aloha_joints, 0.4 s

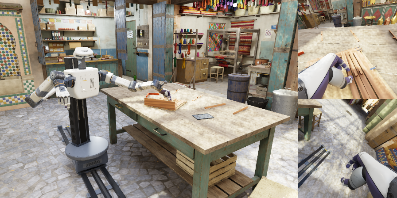R joints 58 64 -24 98 58 -96 29, 561 -460 183, 0 0 -100, 97 -26 0, 21, tips 15 22 125, 15 72 125, 7 43 75, -10 40 66, -21 39 59. L joints 65 32 -40 56 7 -91 112, 743 481 49, 48 9 -87, 17 -98 -1, 6, tips 15 -31 124, 16 -59 126, 6 -44 64, -10 -42 57, -22 -41 52. Torso joints 509. Base. Camera 1794 -1093 609, -62 74 -28, 77 64 -1
[1.138, 0.558, -0.694, 0.978, 0.121, -1.594, 1.960, 0.06, 0.015, -0.031, 0.124, 0.016, -0.059, 0.126, 0.006, -0.044, 0.064, -0.010, -0.042, 0.057, -0.022, -0.041, 0.052, 1.021, 1.118, -0.419, 1.713, 1.007, -1.683, 0.509, 0.22, 0.015, 0.022, 0.125, 0.015, 0.072, 0.125, 0.007, 0.043, 0.075, -0.010, 0.040, 0.066, -0.021, 0.039, 0.059, 0.509, 0.000, 0.000, 0.000]

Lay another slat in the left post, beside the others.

[1.117, 0.559, -0.696, 0.988, 0.115, -1.591, 1.970, 0.00, 0.016, -0.038, 0.122, 0.017, -0.052, 0.124, 0.006, -0.044, 0.064, -0.010, -0.042, 0.056, -0.021, -0.041, 0.052, 1.021, 1.118, -0.419, 1.712, 1.007, -1.683, 0.509, 0.22, 0.015, 0.022, 0.125, 0.015, 0.072, 0.125, 0.007, 0.043, 0.075, -0.010, 0.040, 0.067, -0.021, 0.039, 0.059, 0.509, 0.000, 0.000, 0.000]
